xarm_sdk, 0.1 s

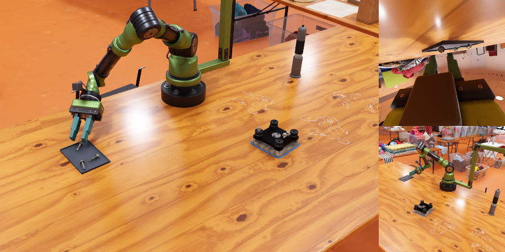R 78 -457 38, 60 -62 -49, 72 70 -1, 27. Camera 1199 -852 815, -68 50 -54, 59 81 1
arm.set_servo_cartesian([78.4, -457.4, 37.8, -179.3, 60.4, 134.8])
arm.set_gripper_position(247)

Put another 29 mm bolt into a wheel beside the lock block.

arm.set_servo_cartesian([80.4, -456.5, 34.1, -180.5, 59.7, 133.9])
arm.set_gripper_position(211)
